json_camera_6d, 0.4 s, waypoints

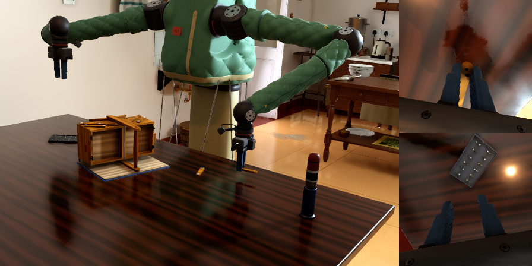R -600 -249 2058, -5 96 27, 79 20 -57, 34. L 153 127 1774, -6 96 27, 44 -22 87, 14. Camera 631, 5 -96 -27
{"right": {"position": [-0.600, -0.249, 2.058], "rotation": [0.605, -0.186, 0.774, 0.794, 0.201, -0.573], "gripper": 0.034}, "left": {"position": [0.153, 0.127, 1.774], "rotation": [-0.897, -0.170, 0.407, 0.438, -0.224, 0.871], "gripper": 0.014}}

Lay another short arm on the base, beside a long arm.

{"right": {"position": [-0.601, -0.249, 2.059], "rotation": [0.605, -0.185, 0.774, 0.795, 0.199, -0.574], "gripper": 0.034}, "left": {"position": [0.044, 0.012, 1.767], "rotation": [-0.843, -0.473, 0.255, 0.371, -0.168, 0.913], "gripper": 0.000}}
